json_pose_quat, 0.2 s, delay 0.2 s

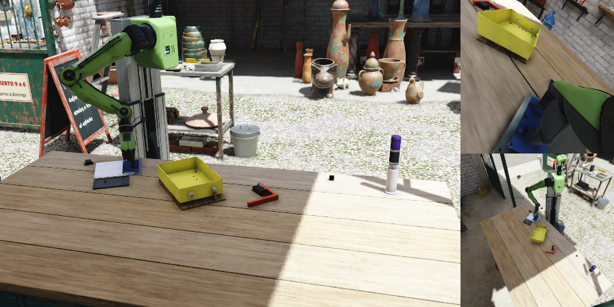R 227 -396 791, -7 7 -99, 72 -68 -10, 30, tips 15 16 124, 14 77 125, 6 45 63, -10 43 56. Base. Camera 1761 -1699 1590, -56 74 -37, 80 59 -3
{"arm": {"position": [0.227, -0.396, 0.791], "rotation": [0.047, -0.917, -0.395, 0.019], "gripper": 0.030, "thumb": [0.015, 0.016, 0.124], "index": [0.014, 0.077, 0.125], "middle": [0.006, 0.045, 0.063], "ring": [-0.010, 0.043, 0.056]}, "base": [0.000, 0.000, 0.000]}

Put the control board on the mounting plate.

{"arm": {"rotation": [0.047, -0.917, -0.395, 0.018], "gripper": 0.037, "thumb": [0.015, 0.011, 0.124], "index": [0.014, 0.082, 0.126]}}
